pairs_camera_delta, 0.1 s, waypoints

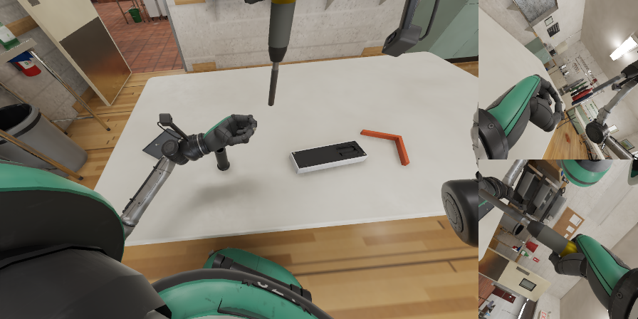R 15 -243 203, -60 -55 58, -78 56 -28, 0, tips 36 65 102, 20 36 71, 6 35 69, -9 32 64, -22 31 61. L 42 -68 385, 88 21 -43, -42 77 -48, 0, tips 18 -39 106, 19 -52 108, 6 -44 70, -10 -41 63, -21 -39 57. Base. Head 20 46. Camera 498, -5 -58 -81

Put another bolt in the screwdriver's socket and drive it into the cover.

R: position x=-1 y=-24 z=-29 rotation rx=-0.7 ry=+1.1 rz=+1.6 thumb thumb_x=-2 thumb_y=+5 thumb_z=-3 index index_x=+2 index_y=+8 index_z=-15 middle middle_x=-1 middle_y=+10 middle_z=-13 ring ring_x=-1 ring_y=+11 ring_z=-12 little little_x=+1 little_y=+8 little_z=-13 | L: position x=-58 y=-4 z=+41 rotation rx=+8.8 ry=-10.9 rz=+8.8 thumb thumb_x=+0 thumb_y=+0 thumb_z=-1 index index_x=+0 index_y=+1 index_z=+0 middle middle_x=+1 middle_y=+1 middle_z=+1 ring ring_x=+0 ring_y=+0 ring_z=+0 little little_x=+0 little_y=+0 little_z=+1 | head pan=-0.2 tilt=+0.1
